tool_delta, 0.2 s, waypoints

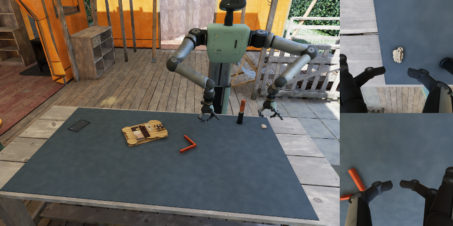R 265 888 1352, -2 100 -1, 91 2 41, 14, tips 0 -17 129, 23 102 129, 0 15 130, -23 101 131. L 745 897 1419, 3 100 0, -98 3 22, 44, tips 0 32 129, 23 -103 129, 0 -30 131, -23 -102 130. Base. Camera 987, 0 52 86, 100 0 0

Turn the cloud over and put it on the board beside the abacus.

R500500500500500500501t500500500i500500500m500500500r500502498 L499501507500500500501t500500500i500500500m500500500r500500500 B500500500
